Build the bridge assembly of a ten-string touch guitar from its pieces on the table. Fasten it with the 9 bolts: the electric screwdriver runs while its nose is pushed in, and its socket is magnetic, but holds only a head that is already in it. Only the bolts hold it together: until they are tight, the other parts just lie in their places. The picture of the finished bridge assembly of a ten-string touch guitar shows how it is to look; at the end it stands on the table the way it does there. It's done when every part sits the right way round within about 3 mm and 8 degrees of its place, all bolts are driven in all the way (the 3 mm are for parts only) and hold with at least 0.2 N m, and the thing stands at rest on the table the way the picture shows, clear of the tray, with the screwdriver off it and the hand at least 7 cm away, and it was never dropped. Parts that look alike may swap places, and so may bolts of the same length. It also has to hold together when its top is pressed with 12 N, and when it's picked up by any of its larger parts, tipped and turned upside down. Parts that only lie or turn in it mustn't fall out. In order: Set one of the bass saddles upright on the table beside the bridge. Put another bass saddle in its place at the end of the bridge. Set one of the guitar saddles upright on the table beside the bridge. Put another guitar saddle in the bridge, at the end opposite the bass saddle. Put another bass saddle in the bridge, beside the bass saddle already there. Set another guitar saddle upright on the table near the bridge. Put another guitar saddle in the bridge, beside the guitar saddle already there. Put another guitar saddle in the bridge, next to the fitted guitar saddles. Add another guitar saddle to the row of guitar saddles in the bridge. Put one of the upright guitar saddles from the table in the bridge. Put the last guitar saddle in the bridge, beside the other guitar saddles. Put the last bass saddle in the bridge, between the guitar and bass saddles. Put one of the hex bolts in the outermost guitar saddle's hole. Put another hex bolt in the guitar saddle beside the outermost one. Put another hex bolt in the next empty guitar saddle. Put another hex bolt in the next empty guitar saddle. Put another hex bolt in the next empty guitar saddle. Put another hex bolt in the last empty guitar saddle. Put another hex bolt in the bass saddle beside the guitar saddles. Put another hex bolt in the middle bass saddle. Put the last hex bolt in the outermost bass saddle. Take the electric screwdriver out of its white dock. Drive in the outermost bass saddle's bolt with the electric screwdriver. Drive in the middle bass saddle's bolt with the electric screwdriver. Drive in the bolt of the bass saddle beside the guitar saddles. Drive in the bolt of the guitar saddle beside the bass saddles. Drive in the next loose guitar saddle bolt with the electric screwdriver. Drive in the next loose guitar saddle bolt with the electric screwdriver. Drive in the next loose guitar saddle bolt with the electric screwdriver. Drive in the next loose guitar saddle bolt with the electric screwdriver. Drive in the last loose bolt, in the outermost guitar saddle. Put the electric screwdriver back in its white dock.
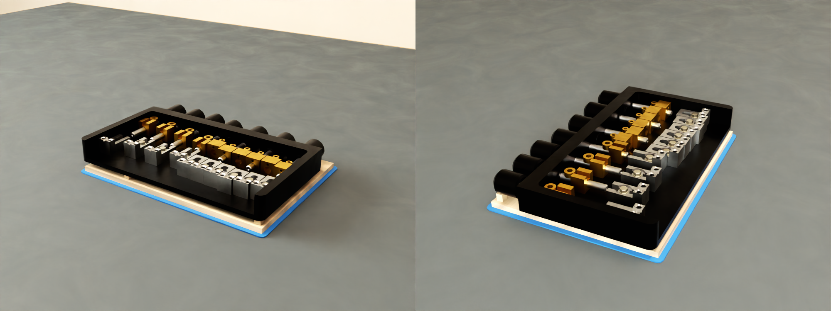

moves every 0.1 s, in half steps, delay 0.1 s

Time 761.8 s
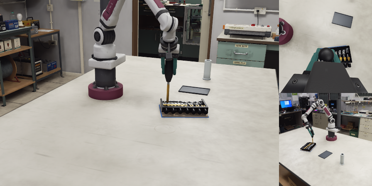C520 R535596582508588546599501483036

R500504500
R500506500
hold
hold
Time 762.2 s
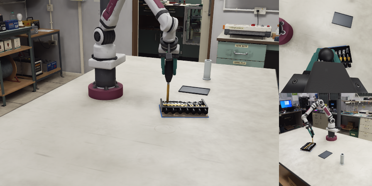C520 R535597582508588547599501483036

R500506500
hold
hold
R500506500
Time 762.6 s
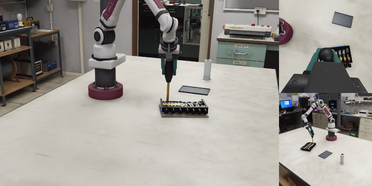C520 R535597582508588547599501483036

hold
hold
hold
R500506500
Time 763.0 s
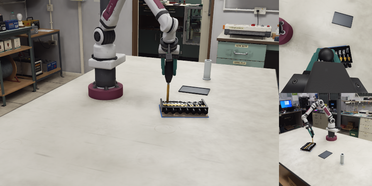C520 R535597582508588547599501483036

hold
hold
hold
hold
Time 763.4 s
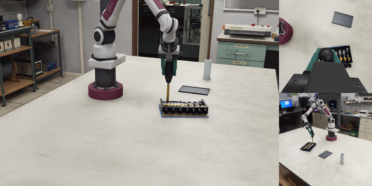C520 R535597582508588547599501483036

R500506500
hold
hold
R500506500
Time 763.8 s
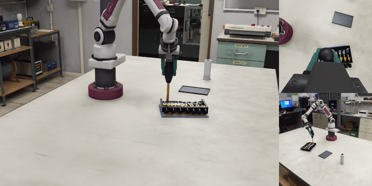C520 R535597582508588547599501483036

hold
hold
hold
R500506500
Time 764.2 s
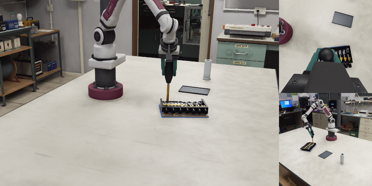C520 R535598582507588547599501483036

hold
hold
hold
hold
